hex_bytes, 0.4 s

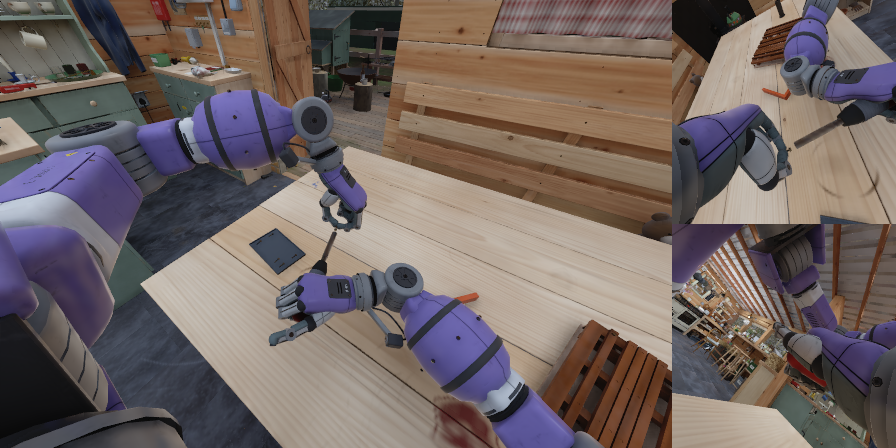R -100 389 170, -83 56 -5, -54 -82 -16, 0, tips 66 95 79, 21 35 73, 5 36 72, -11 34 67. L 1 348 350, -25 97 -1, -93 -23 30, 0, tips 18 -41 106, 19 -53 107, 7 -45 63, -10 -44 56. Base. Head 36 44. Camera 509, 0 69 72, 100 0 0

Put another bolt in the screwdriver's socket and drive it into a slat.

800800800800800800FFF8008008008008008008008008008008008008367FE807800800800FFF800800800800800800800800800800800800800800800800800
